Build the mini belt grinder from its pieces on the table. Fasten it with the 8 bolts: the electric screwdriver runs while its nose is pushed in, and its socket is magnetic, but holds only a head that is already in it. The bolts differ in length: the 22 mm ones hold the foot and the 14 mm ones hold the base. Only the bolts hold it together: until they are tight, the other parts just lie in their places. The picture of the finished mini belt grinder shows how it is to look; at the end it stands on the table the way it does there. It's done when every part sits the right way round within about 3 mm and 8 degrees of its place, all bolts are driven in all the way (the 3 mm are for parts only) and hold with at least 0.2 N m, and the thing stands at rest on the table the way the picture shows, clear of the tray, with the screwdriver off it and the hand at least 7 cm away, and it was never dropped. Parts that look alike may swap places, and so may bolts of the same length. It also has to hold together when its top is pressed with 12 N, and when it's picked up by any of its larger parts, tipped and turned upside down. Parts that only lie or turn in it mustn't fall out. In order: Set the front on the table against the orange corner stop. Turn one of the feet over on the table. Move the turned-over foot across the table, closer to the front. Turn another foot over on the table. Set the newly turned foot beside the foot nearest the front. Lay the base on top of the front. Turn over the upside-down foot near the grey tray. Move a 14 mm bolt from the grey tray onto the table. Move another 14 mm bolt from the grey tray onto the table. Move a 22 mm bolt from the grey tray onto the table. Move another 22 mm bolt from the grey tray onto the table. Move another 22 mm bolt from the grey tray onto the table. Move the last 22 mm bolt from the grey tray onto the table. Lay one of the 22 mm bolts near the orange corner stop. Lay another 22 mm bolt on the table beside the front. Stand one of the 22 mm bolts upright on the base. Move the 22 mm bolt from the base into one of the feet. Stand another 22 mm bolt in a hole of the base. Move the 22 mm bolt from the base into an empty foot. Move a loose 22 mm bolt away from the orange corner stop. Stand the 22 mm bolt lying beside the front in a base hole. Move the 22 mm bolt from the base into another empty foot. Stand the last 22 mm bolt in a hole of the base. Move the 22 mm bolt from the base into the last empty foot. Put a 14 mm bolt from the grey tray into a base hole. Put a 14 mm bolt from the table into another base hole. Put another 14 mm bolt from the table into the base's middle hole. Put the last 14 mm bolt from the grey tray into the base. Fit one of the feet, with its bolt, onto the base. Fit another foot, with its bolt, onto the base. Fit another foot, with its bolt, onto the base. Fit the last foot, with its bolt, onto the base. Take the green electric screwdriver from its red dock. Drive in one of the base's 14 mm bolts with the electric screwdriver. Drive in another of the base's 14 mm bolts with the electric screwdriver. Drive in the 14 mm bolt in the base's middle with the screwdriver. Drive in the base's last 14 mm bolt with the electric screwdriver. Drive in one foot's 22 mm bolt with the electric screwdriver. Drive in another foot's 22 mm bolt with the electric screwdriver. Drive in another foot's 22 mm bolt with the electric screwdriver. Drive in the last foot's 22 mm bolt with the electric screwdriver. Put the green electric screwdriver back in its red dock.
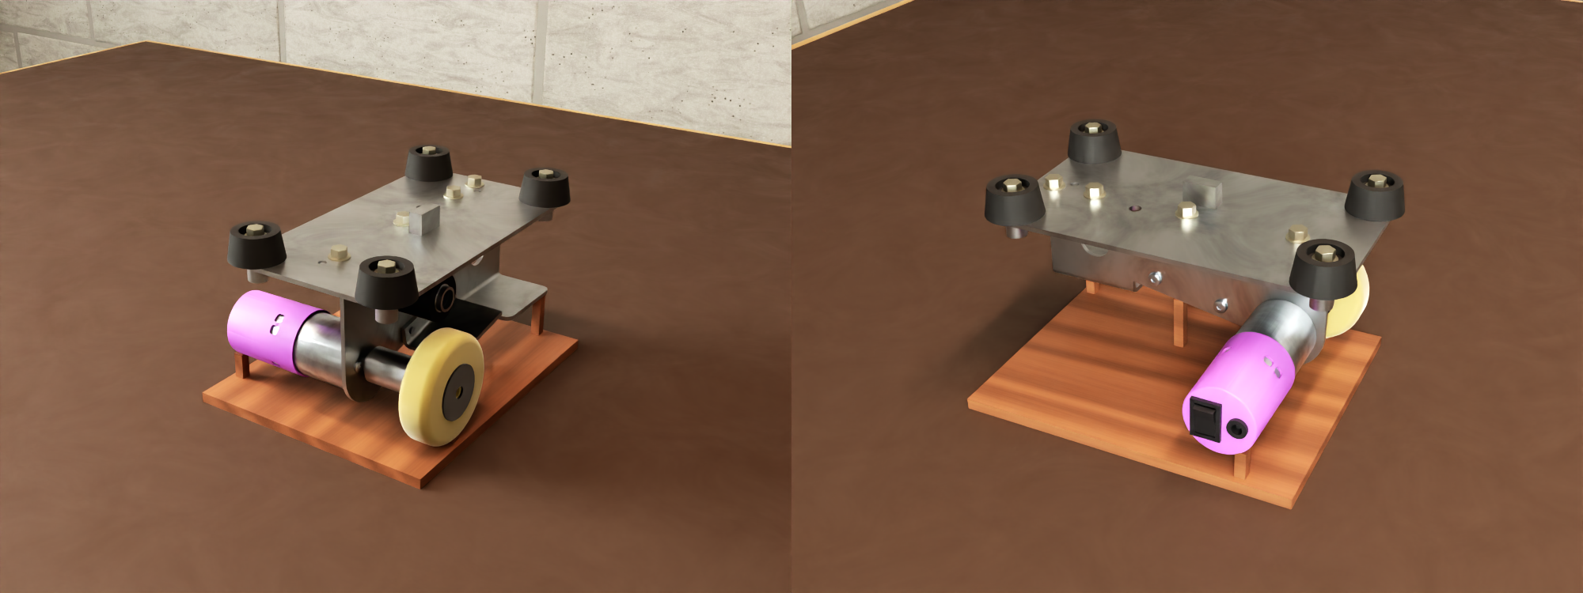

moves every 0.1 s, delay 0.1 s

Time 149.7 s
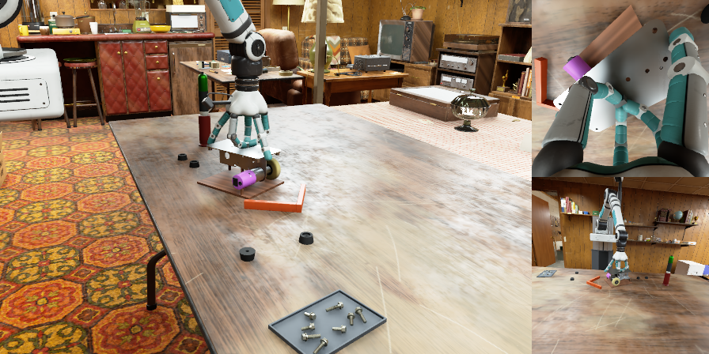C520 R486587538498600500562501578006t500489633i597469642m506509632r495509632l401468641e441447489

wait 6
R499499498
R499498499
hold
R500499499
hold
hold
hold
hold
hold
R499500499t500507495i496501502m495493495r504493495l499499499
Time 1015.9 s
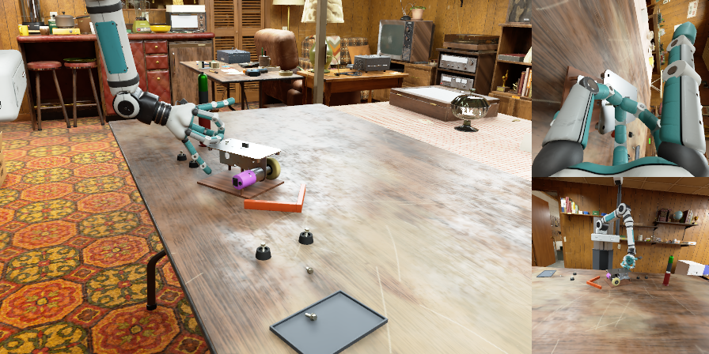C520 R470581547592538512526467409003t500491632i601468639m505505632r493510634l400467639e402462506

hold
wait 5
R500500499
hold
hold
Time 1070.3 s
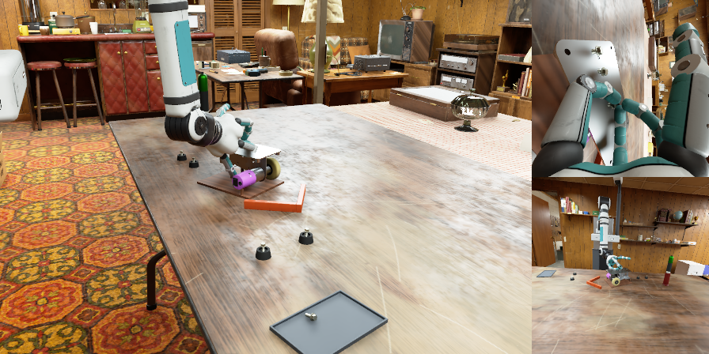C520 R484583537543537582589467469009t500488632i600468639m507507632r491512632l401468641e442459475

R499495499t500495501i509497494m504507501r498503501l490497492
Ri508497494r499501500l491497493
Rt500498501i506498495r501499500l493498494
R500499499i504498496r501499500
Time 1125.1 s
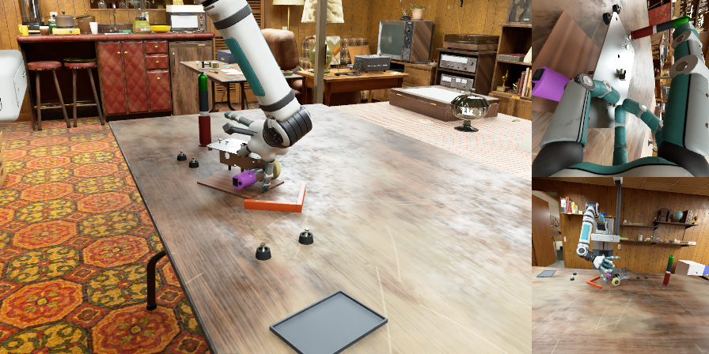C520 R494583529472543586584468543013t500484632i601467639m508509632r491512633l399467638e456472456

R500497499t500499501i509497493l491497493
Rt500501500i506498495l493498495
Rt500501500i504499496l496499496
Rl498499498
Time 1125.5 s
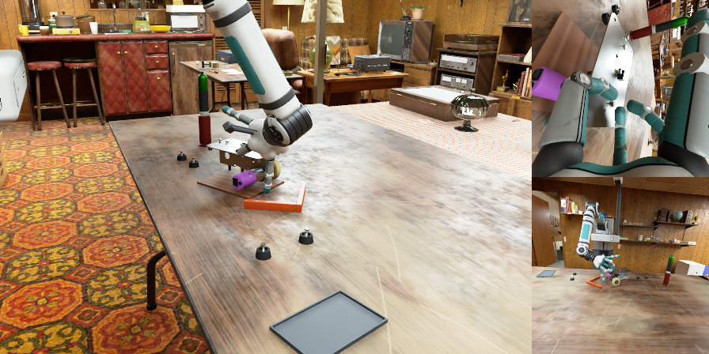C520 R494582529472543586584468543021t500481633i611464631m511514633r489514633l389464631e456472456

hold
Ri504499496
Ri504499496
hold
Ri504498496
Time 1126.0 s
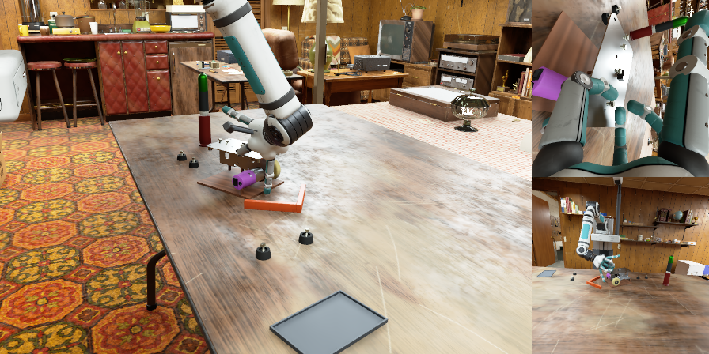C520 R494582529472543586584468543021t500481633i610465632m511515633r489514633l387463629e456472456

hold
hold
Ri502499498
Ri501500499
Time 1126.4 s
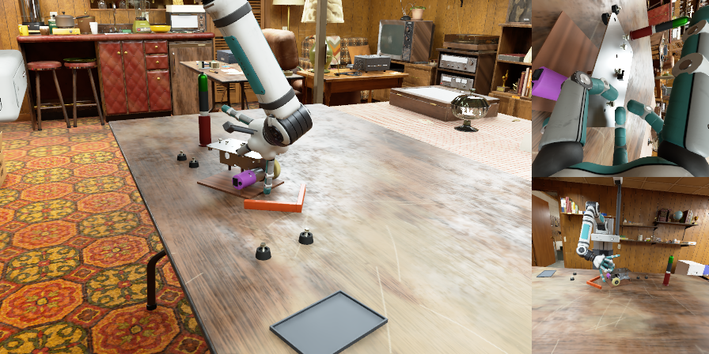C520 R494582529472543586584468543021t500481633i613463629m511515633r489514633l387463629e456472456

hold
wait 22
R500497498
R500492496
R502486490
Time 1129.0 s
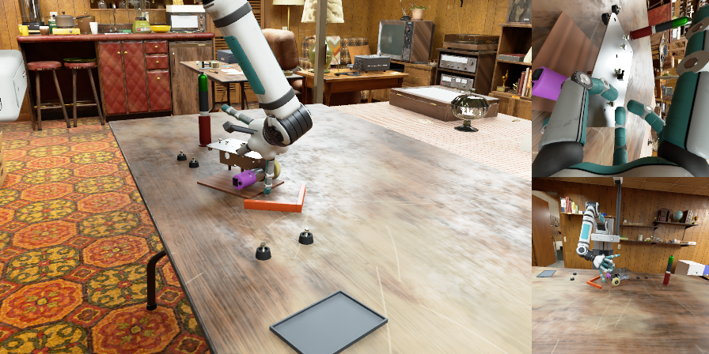C520 R494582529472543586584468543021t500481633i613463629m511515633r489514633l387463629e456471456

R505482481
R507482476
R507485478
R504491484
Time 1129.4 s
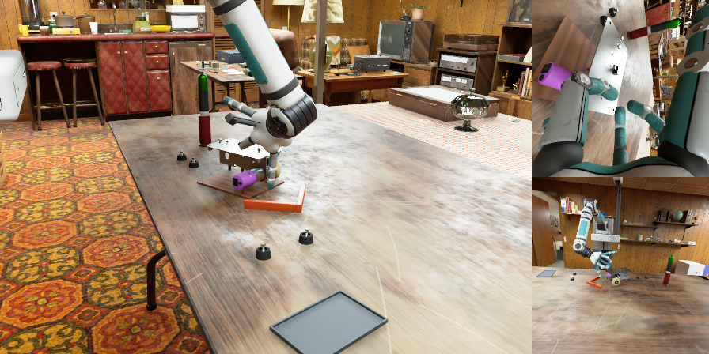C520 R496575522472543586584468543021t500481633i613463629m511515633r489514633l387463629e455466451

R501495492
R500498498
hold
hold
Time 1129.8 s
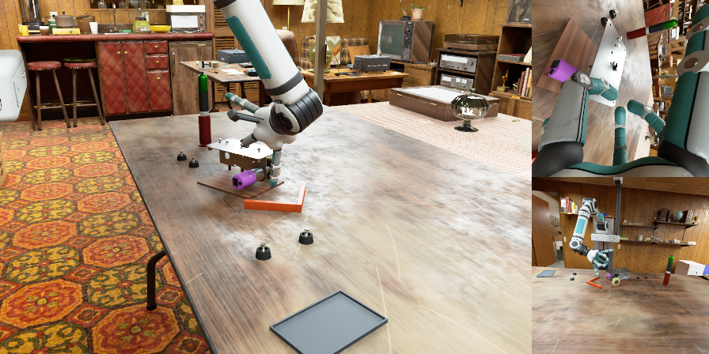C520 R498573518472543586584468543021t500481633i613463629m511515633r489514633l387463629e456464449

hold
Rt500497502m502503502r498503502
Rt500482512m511515512r490514511
Rt500461517m526536518r474536518
Rt500440512m534548513r465548513
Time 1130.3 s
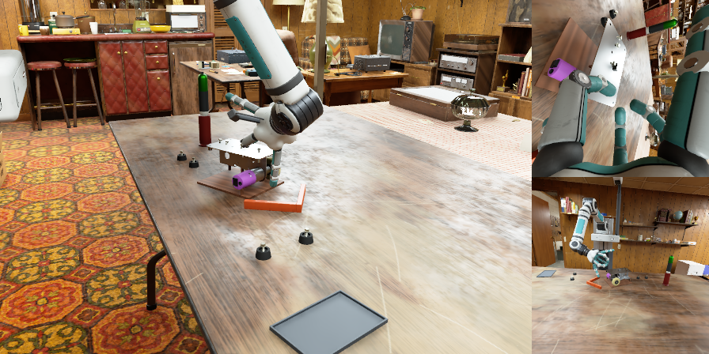C520 R498573518472543586584468543040t500471640i613463629m517523640r484522640l387463629e456465449

Rt500448502m531543502r468544502
Rt500467497m519527496r480527496
Rt500487497
hold
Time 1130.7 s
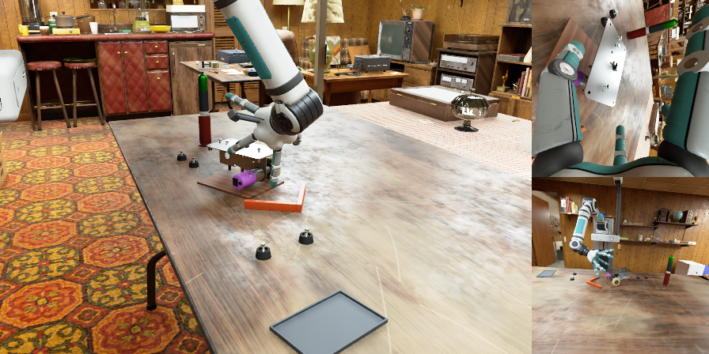C520 R498573518472543586584468543158t500412648i613463629m551570648r449570648l387463629e456465449

R499499499
hold
hold
hold
hold
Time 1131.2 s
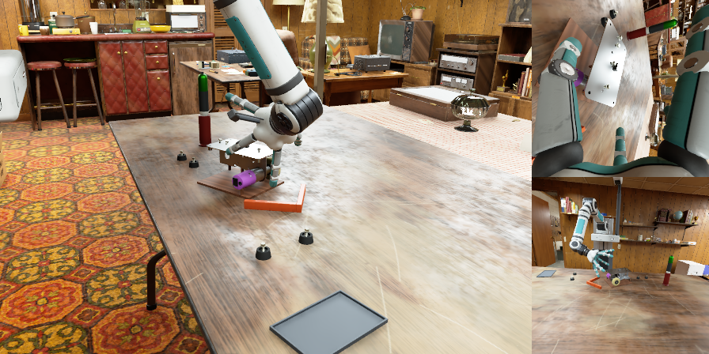C520 R497573518472543586584468543158t500410647i613463629m552572647r447572647l387463629e456465449

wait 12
R499495500499499499500t500503500m499498500r502498500
R498489501498497497500t500507500m496495500r504495500
R496480504496494494500t500510500m495492500r506493500
R492472508494491491500t500511499m494492499r506492499
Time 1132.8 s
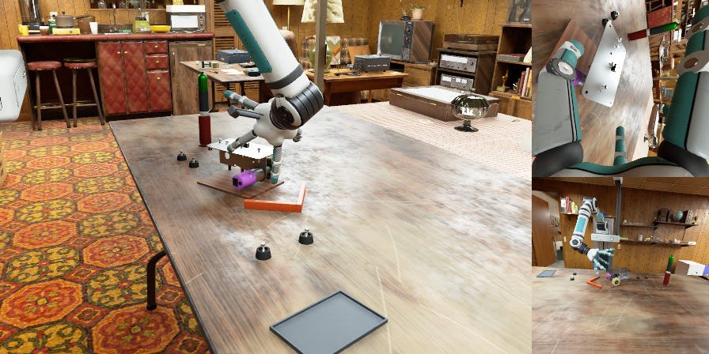C520 R497571518471545585583467546157t500413647i613463629m551570647r449570647l387463629e455463449

R485471517492486488500t500509499m494492499r506492499
R477476528490481486500t500507499m494492499r506492499
R470484536489478485500t500505500m494492500r506492500
R465491539490477486500t500505500m494491500r506492500
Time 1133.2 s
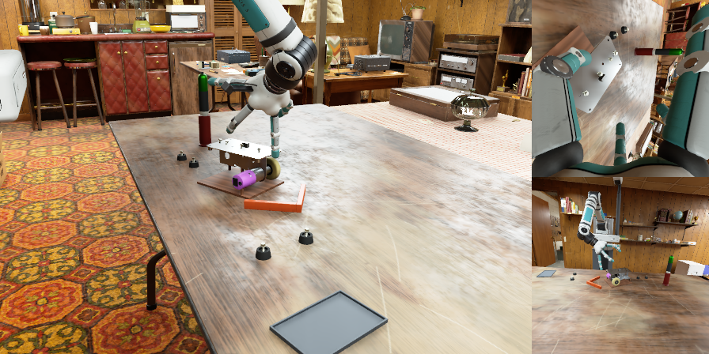C520 R489560527463561570562460568129t500427646i613463629m542558646r458558647l387463629e447451455

R464495540490477486500t500506500m494491500r506491500
R467497540491477486500t500508500m493490500r507491500
R468497540493477485500t500508500m493491500r507490500
R467499539493478485500t500508500m493490500r507490500
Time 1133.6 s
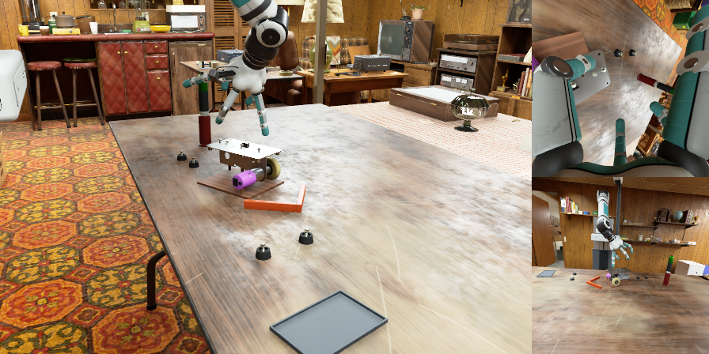C520 R474559544458578546526461589106t500435646i613463629m534547647r465548647l387463629e437446469

R466499540494478484500t500508500m493490500r507490500
R465498541495478484500t500508500m493490500r507490500
R466502539496478484500t500509500m493490500r507490500
R469509536496478483500t500510500m493491500r507490500
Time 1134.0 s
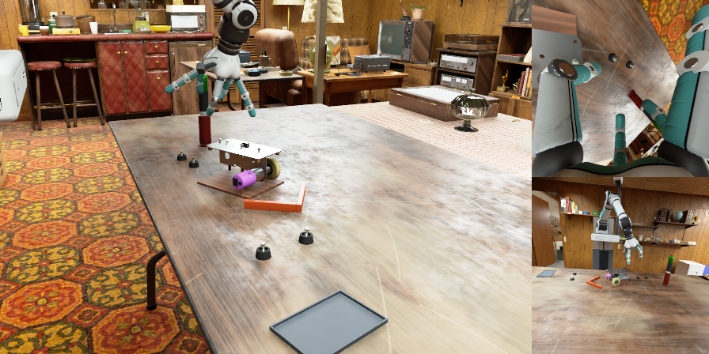C520 R460560561466590526486468594081t500445646i613463629m526536647r474536647l387463629e426445481

R474521530495480484500t500510500m493491500r507491500
R479534522494482486500t500511500m497496500r503496500
R484544514494484488500t500511500m497496500r503496500
R487547509494485488500t500511500m498497500r502497500
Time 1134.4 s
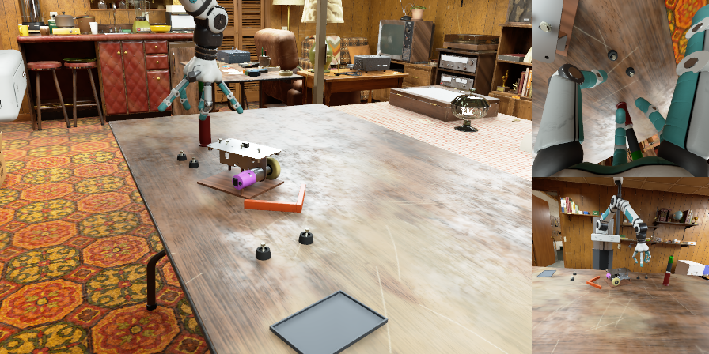C520 R450572573482598511453482587058t500458646i613463629m520528647r480528647l387463629e417451493

R489545507495486489500t500510500m498497500r502497500
R491540506496487490500t500502499i498501502m497496499r503496499l501501501
R494532504497490492500t500502499i495502505m497495499r503496499l506502505
R496523503499493494500t500502499i494502505
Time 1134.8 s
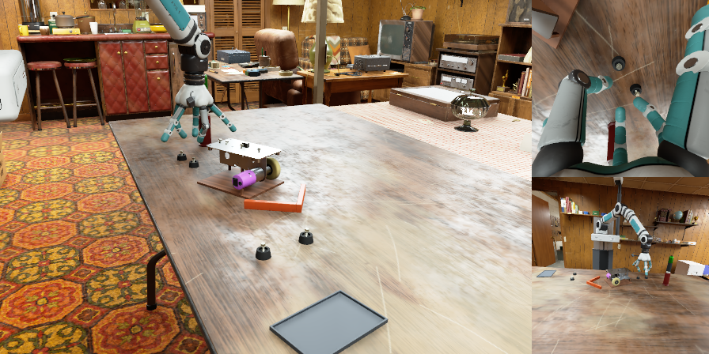C520 R446591576496600501435496576045t500467646i612464629m517524646r483524646l388464630e413464502

R498513501500496496500i494502505r502498499l506502505
Ri495501504m499499499l506502504
R499499499500500500500i494502505l506502504
Ri494502504l505502504
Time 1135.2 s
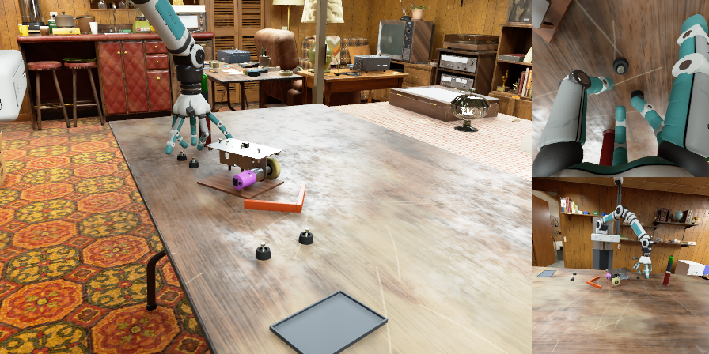C520 R446596577500600500431500572039t500469645i606466635m515520645r485521645l396466636e411468505

R499499498500500500500i497501502
Ri499500501l503501502
Ri497501502l504501503
Ri498501501l503501502
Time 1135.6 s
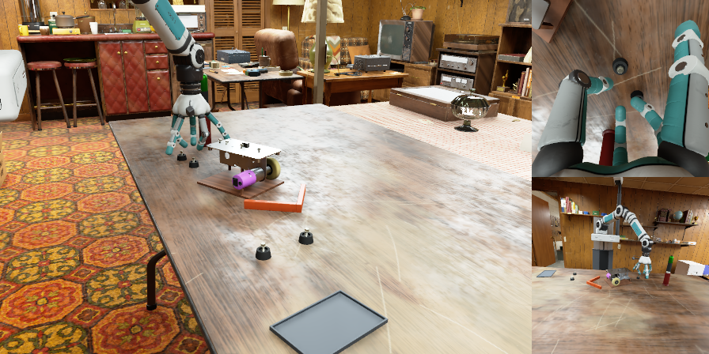C520 R445596576500600500431500572039t500469645i602467638m515520645r485521645l399467639e411468505

Ri501500499
Ri499500500
Ri498500501
Ri497501502
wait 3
Ri501500499m501501500
Rt500499501i506498496m502503501r498502501l494498496
Rt500497501i512496491m504506501r496505501l488496492
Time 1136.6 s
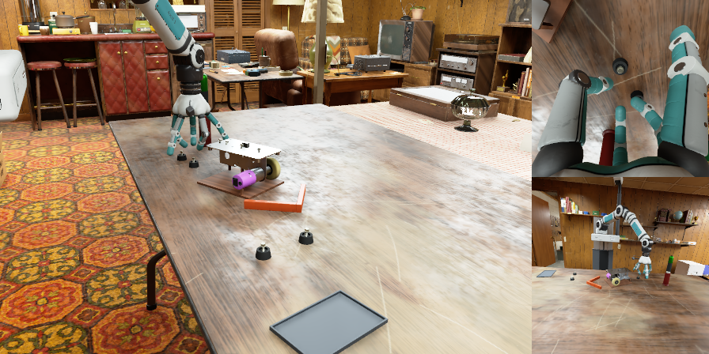C520 R445596576500600500431500572039t500469645i598468641m515520645r485521645l402468641e411468505

Rt500497501i512496491m504506501r495506501l486495489
Ri510497492m503505501
hold
hold
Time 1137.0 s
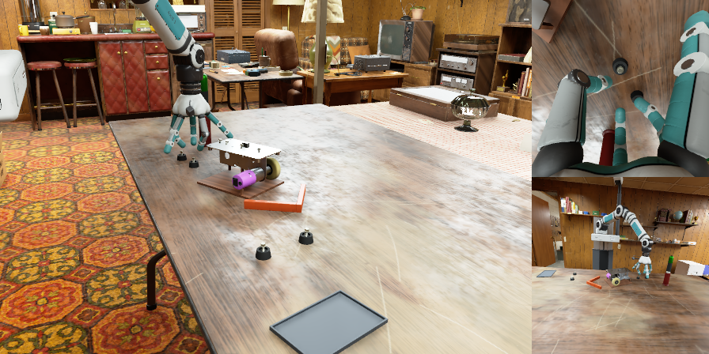C520 R445596576500600500431500572050t500467646i610464632m519526646r481527646l389464631e411468505

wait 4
Rm500499500
Rt500503500m498497500r502497500
Rt500502499i499500501m499498499r502498499l501501501
Rt500504499i496501503m498497499r502497499l506502505
Rt500504499i495501505m498497499r502497499
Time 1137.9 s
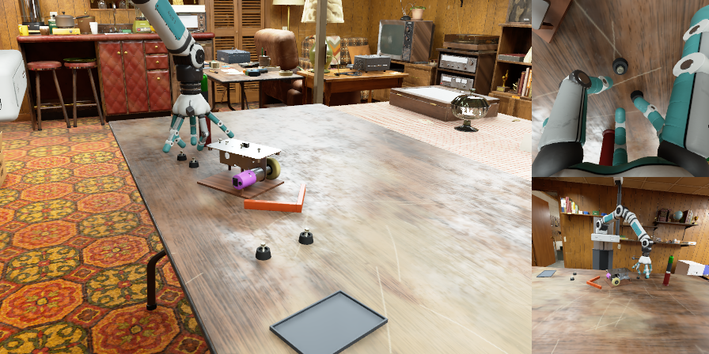C520 R445596576500600500431500572047t500469646i612464630m518525646r481526646l388464630e411468505

Ri495502505l506502505
Ri494502505l506502505
Rt500501500m499499500r501498500l506502504
Rt500501500i498501502m499499500l506502504
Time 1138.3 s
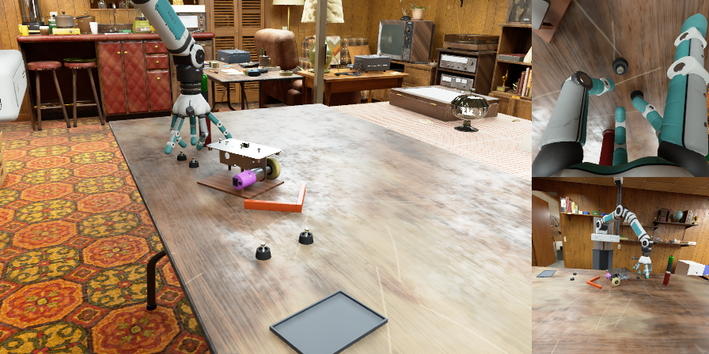C520 R445596576500600500431500572041t500472645i605466636m517523645r483523645l395466636e411468505

Rt500501500r501499500l506502504
Rt500498501i510496491m501502501r499502501l491497493
Ri509497493
Rl490497492
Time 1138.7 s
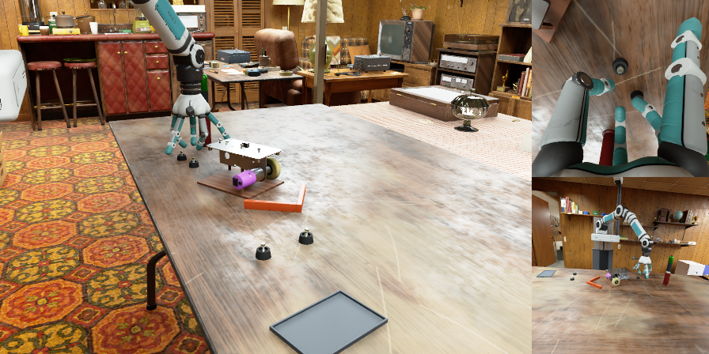C520 R445596576500600500431500572039t500473645i604466637m516522645r484522646l399467638e411468505

Ri506498494l494498495
Rl496499497
hold
hold
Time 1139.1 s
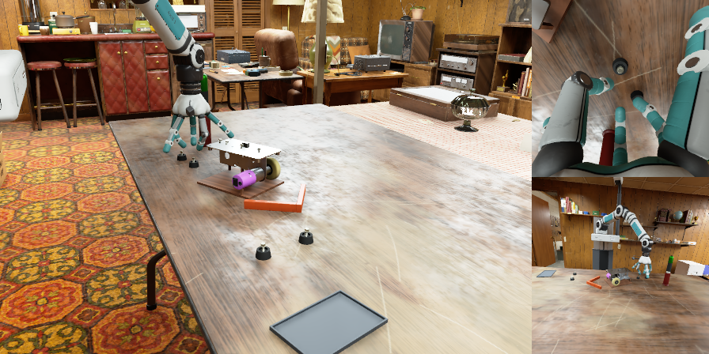C520 R445596576500600500431500572043t500471646i612464629m517524646r483524646l387463629e411468505

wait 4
R501501496
R501505491
R502509485
R503512481
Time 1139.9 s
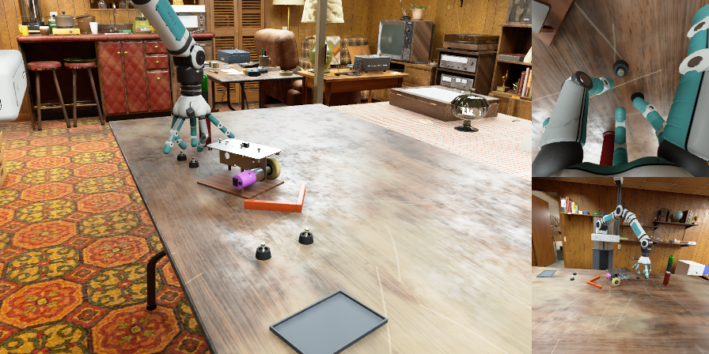C520 R446597575500600500431500572043t500471646i613463629m517524646r483524646l387463629e412468505

R502514482
R501516487
R501515493
R500511497
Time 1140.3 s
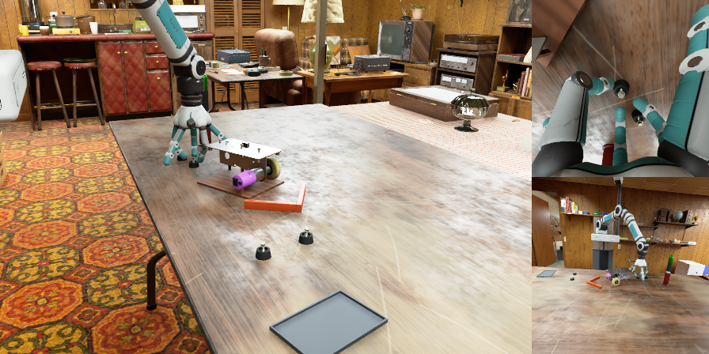C520 R447604569500600500431500572043t500471646i613463629m517524646r483524646l387463629e414469504

R500505499
hold
Rm501500500
Rt500503500m499497500r502497500
